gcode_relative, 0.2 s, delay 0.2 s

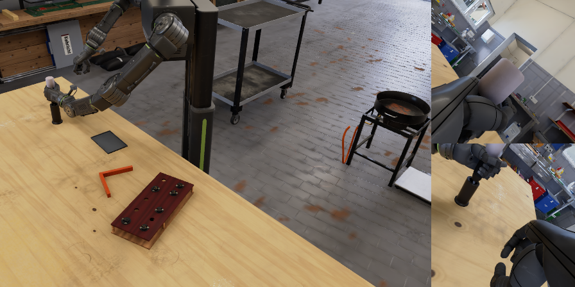R 401 -293 901, 0 0 -100, 97 26 0, 2, tips 14 29 90, 15 50 92, 5 37 62, -8 34 55, -18 33 50. L 534 -156 930, -4 -100 7, -99 3 -12, 0, tips 30 -53 87, 17 -31 58, 5 -29 59, -7 -26 55, -18 -25 53. Base. Camera 393 1595 1787, -29 -77 -57, -95 30 8

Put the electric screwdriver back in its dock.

T1 G91 G1 X0.0 Y0.0 Z0.0 A0.0 B0.0 C0.0 S2.3
T2 G91 G1 X1.4 Y0.4 Z-3.9
T2 M100 (middle) -0.8 -0.1 -0.9
